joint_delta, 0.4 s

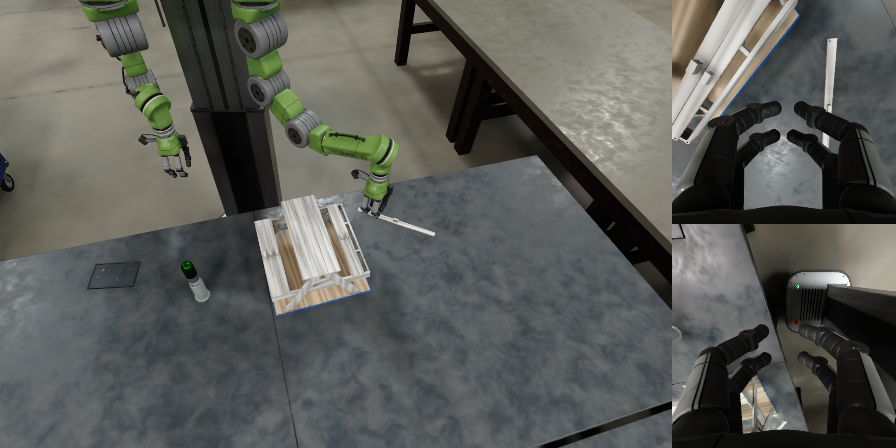R joints -29 -67 70 114 114 156 -39, 236 -106 983, 0 2 -100, -100 -3 0, 32, tips 19 -24 147, 18 24 147, -18 24 147, -18 -24 146. L joints 51 0 43 67 57 -144 -25, 359 537 918, 0 -1 -100, -85 52 0, 13, tips 18 18 144, 18 -11 143, -18 -12 143, -18 12 143. Torso joints 777. Base. Camera 1208 404 1909, -62 1 -78, 0 100 0

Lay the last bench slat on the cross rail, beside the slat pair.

R500500500500500500500501t500500499i500501499m500500500r500500500 L544560383529451559132519t500506502i500486504m500487503r500513503 B500500500
